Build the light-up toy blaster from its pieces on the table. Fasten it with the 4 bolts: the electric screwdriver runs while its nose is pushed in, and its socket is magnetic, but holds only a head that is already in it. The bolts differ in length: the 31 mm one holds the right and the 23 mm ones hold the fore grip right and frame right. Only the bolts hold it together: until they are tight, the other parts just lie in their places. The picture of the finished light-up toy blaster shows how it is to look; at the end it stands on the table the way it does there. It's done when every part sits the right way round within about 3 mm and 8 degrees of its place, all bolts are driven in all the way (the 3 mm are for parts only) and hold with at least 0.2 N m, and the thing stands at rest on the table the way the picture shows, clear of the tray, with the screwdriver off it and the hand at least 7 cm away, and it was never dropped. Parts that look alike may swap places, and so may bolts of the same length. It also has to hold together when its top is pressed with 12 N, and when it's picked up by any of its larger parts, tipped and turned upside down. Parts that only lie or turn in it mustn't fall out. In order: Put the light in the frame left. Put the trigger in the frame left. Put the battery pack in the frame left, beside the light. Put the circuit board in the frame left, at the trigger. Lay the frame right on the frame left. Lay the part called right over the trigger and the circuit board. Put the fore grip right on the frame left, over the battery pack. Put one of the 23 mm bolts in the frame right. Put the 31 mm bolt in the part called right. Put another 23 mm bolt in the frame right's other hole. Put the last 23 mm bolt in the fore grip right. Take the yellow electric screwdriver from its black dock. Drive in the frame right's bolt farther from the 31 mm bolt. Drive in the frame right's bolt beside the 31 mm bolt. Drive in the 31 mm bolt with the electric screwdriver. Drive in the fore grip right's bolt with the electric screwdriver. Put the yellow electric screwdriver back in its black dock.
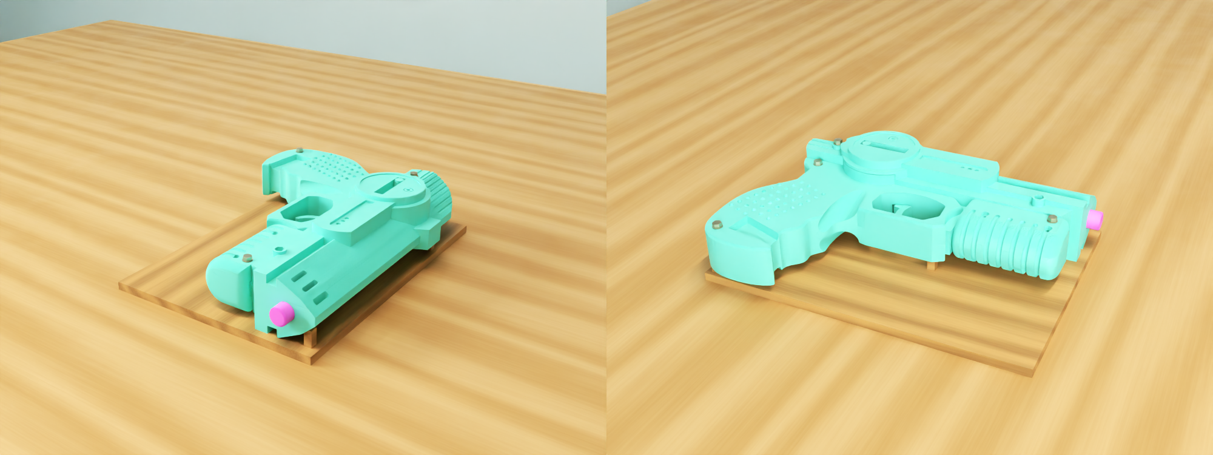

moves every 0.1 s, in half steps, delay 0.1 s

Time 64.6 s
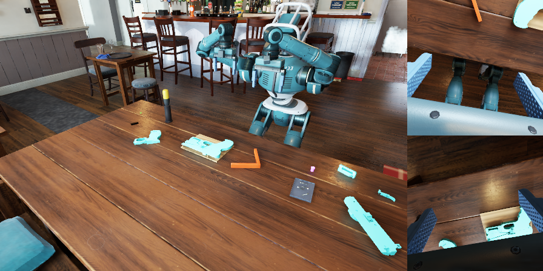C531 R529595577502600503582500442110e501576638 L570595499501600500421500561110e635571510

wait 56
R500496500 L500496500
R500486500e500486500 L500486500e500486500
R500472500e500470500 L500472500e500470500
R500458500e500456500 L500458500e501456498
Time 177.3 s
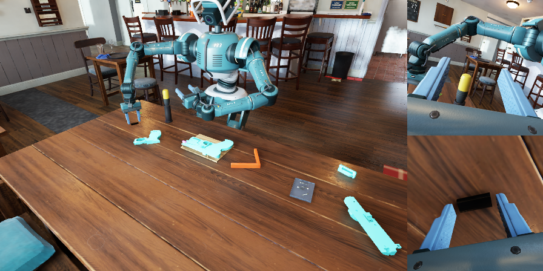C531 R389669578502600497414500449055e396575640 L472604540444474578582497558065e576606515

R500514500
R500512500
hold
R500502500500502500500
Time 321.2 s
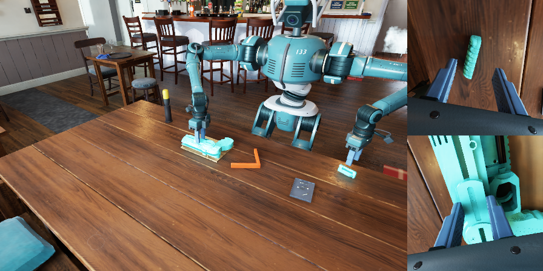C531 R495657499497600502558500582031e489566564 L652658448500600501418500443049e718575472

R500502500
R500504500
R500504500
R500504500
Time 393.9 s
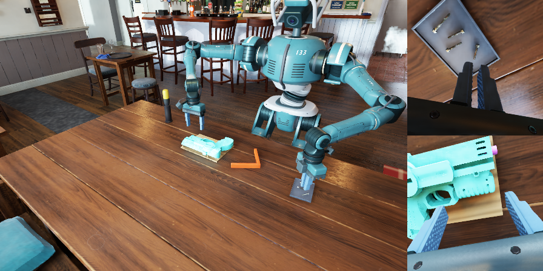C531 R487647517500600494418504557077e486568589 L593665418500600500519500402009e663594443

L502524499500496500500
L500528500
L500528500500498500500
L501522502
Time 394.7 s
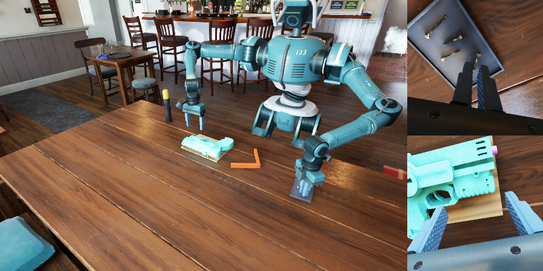C531 R487647517500600494418504557077e486568589 L593673418500600500521501402009e662597444

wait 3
L500502500
L500504500500498500500
L500506500
L500508500
L500508500
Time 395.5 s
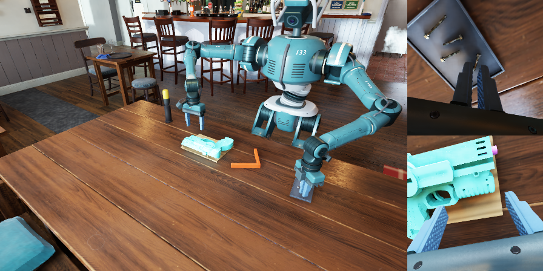C531 R487647517500600494418504557077e486568589 L593673418500600500522501402009e662598444

L501506502
L500504500
L500504500
L500506500
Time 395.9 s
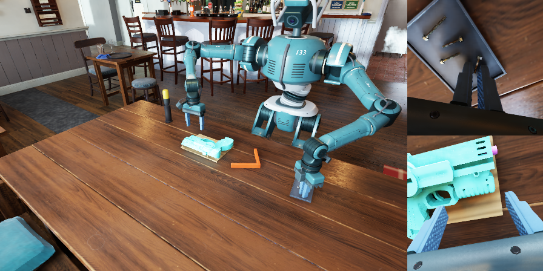C531 R487647517500600494418504557077e486568589 L593675418500600500522501402009e662598444

hold
L500500500
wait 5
L500500500500500500491
hold
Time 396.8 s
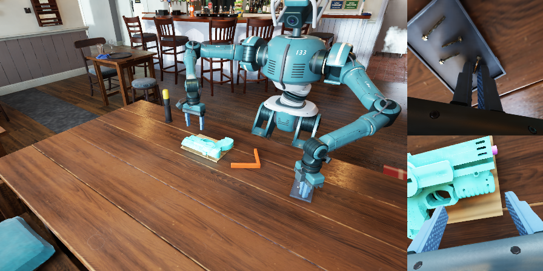C531 R487647517500600494418504557077e486568589 L593675418500600500522501402009e662598444

hold
hold
hold
hold
hold
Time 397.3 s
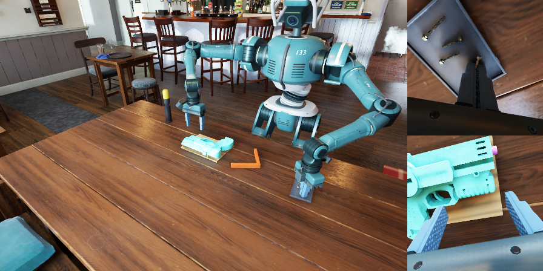C531 R487647517500600494418504557077e486568589 L593675418500600500522501402002e662598444

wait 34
R500500500500500500460
R507498496498502501460 L500494500
R518494491496502501460 L500486500
R532490481494506502460 L499472502
R548486472490508501467 L497462505502498501500
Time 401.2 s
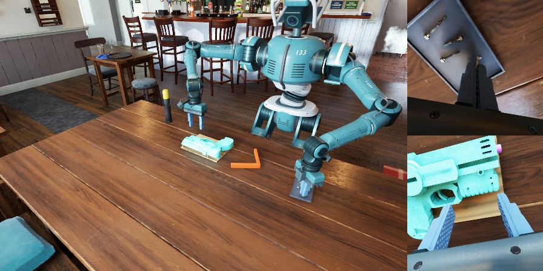C531 R490647516500600492418505558053e486568589 L593673418500600500522500402002e662598444

R565480464485510500500 L492458510506492500500
R576476459484512500500 L488458516510486499500
R581474455484514500500 L480466526514480498500
R581474453482514501500e503486464 L475476532518476497500
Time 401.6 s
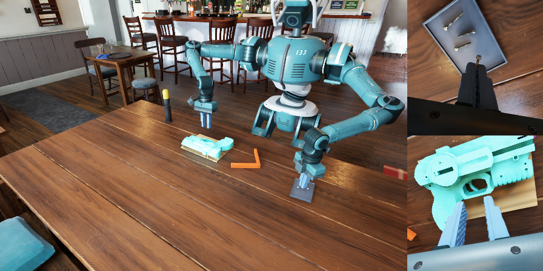C531 R504643509498598482423510563025e486567587 L591664421499600505529505404002e662595443

R581474455482514501500 L473482536520472497500
R581474455481514499500 L473484536519470495500
R581472455481514499500 L471484539521470494500
R581474455482514496500 L471484539521472494500
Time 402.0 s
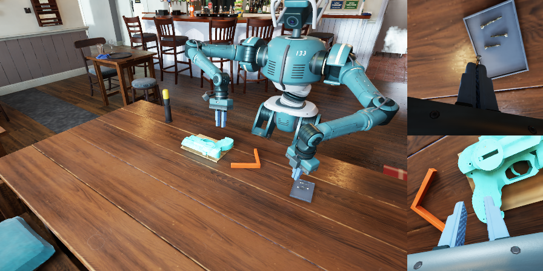C531 R521637499495595469430519569025e487564578 L586660428500598519548517414002e658596443

R583472455482514496500e512490437 L471484539521472492500
R583472455481514497500 L469484539521472492500
R583474455481512497500 L469484539520472490500
R583476455481512497500e527496422 L469484539520472490500
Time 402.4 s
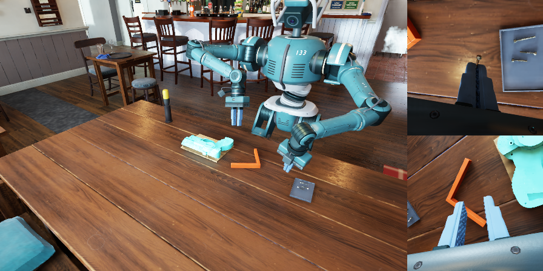C531 R539631490493590457438530572025e489563565 L579657437499594534566526429002e652596443

R581474455481512497500 L471484539520472488500
R575476457482512496500 L473484538522472488500
R561490459484510496500 L473484538521474486500
R547504460489508497500e533512446 L471480539521474486500
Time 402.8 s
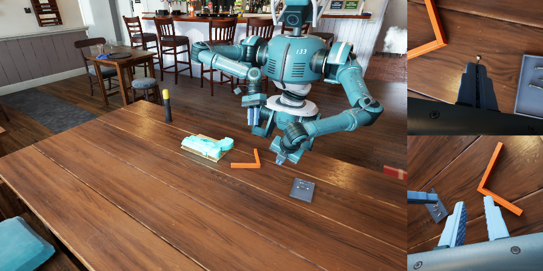C531 R555627480491584446445540573025e496563549 L574653445499588548581529449002e646597444

R528516466493504498500 L469480539521474484500
R513522472496502499500 L471482539521474484500
R503522481 L471482539522476482500
R501516487 L471484539522478482500
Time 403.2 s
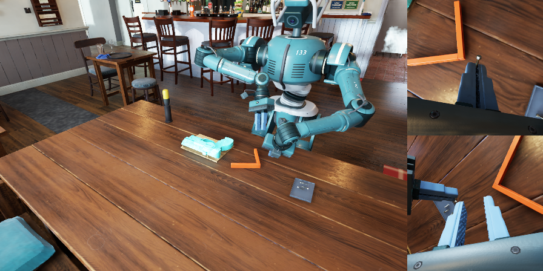C531 R560630474490581443447544573025e501566540 L567649454498580560592525469002e640599445

R498508492 L469482537522478482500
R499504498 L471482537520478480500
L476484533518480481500
L479486530515484486500
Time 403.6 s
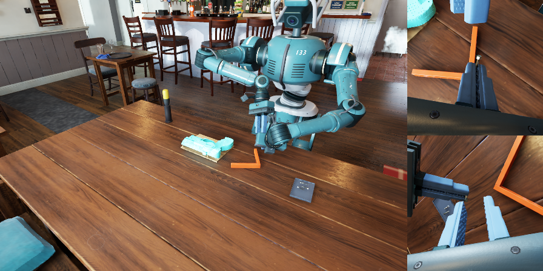C531 R560632472490581443447545572025e501568539 L561646462499570571598515488002e633600448

L485490521512488491500
L489492513509492494500
L495496505
L499500502501500498500
